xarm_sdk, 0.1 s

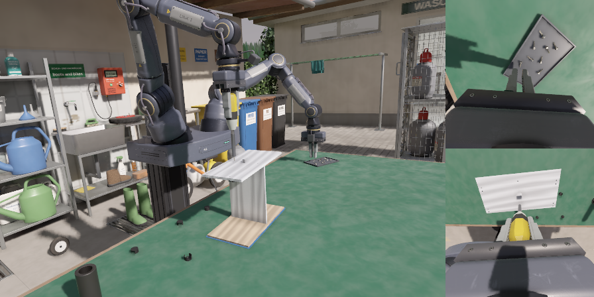R 420 -217 343, 0 0 -100, 9 -100 0, 33. L 402 479 39, 0 -3 -100, 100 5 0, 10. Base. Camera 929 -908 436, -61 76 -23, 79 61 -7
right.set_servo_cartesian([420.1, -216.8, 343.5, -179.9, 0.2, 5.4])
right.set_gripper_position(253)
left.set_servo_cartesian([402.2, 479.0, 38.8, 179.9, 1.9, 93.0])
left.set_gripper_position(75)
base.move(0.0, 0.0, 0.0)

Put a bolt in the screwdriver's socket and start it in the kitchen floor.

right.set_servo_cartesian([419.4, -217.4, 342.3, -179.9, 0.3, 5.4])
right.set_gripper_position(0)
left.set_servo_cartesian([402.2, 479.2, 38.5, 179.9, 1.9, 93.0])
left.set_gripper_position(76)
